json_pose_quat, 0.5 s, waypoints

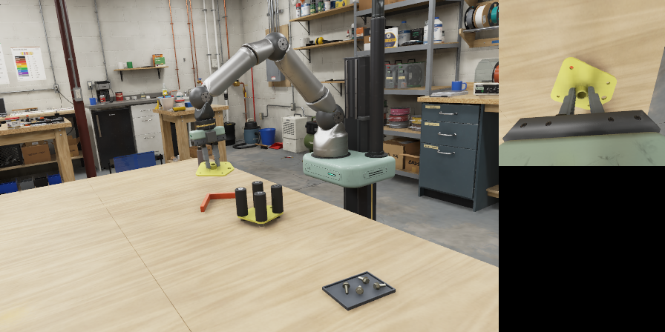R 607 44 132, -4 9 -100, -99 9 5, 23. Base. Camera 1100 1181 426, -47 -85 -24, -86 50 -7
{"arm": {"position": [0.607, 0.044, 0.132], "rotation": [0.014, -0.674, 0.737, 0.047], "gripper": 0.023}, "base": [0.000, 0.000, 0.000]}

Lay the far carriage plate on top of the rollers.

{"arm": {"position": [0.589, 0.189, 0.151], "rotation": [0.023, -0.849, 0.518, 0.097], "gripper": 0.000}}
